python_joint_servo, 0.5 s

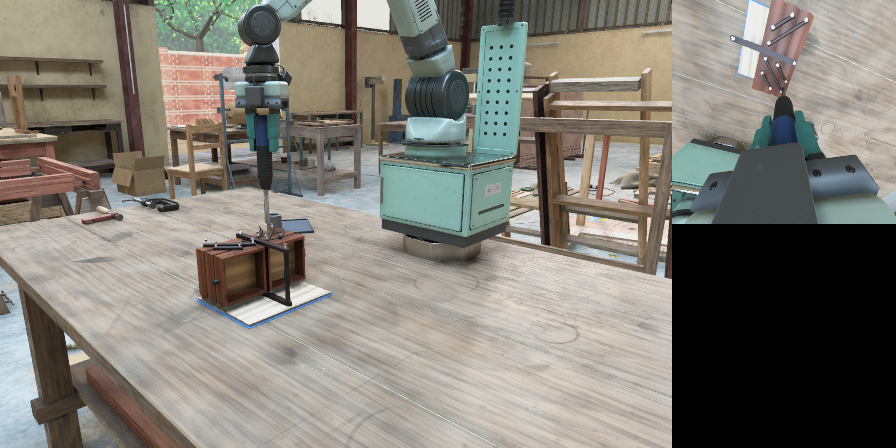R joints 0 25 -19 108 10 49 -55, 432 -146 289, 0 0 -100, 52 -86 0, 31. Camera 1030 668 389, -68 -69 -26, -71 70 -1
arm.servo_j([-0.004, 0.429, -0.335, 1.890, 0.180, 0.852, -0.968])
arm.gripper.move(0.031)

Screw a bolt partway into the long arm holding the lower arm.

arm.servo_j([-0.002, 0.426, -0.333, 1.912, 0.181, 0.832, -0.972])
arm.gripper.move(0.000)
